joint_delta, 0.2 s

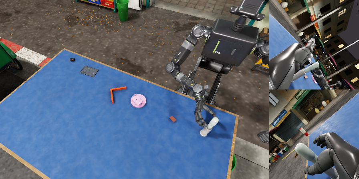R joints 40 17 -54 98 -21 -39 141, 592 53 168, 49 86 -15, 87 -49 4, 80, tips 15 -1 124, 21 94 126, 3 95 125, -13 95 122, -28 96 107. L joints 58 57 -69 62 14 66 157, 549 291 232, -17 -95 25, -98 16 -8, 0, tips 54 -100 78, 23 -46 56, 5 -45 53, -12 -42 46, -29 -43 47. Torso joints 252. Base. Camera 1168 -162 1065, -52 -28 -81, -46 89 -1

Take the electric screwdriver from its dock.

R486549507564523485494499t500500500i500501500m500500500r500500500l500500500 L500501500501500499500500t500501500i500498500m500498499r500499500l500499500 B500500500
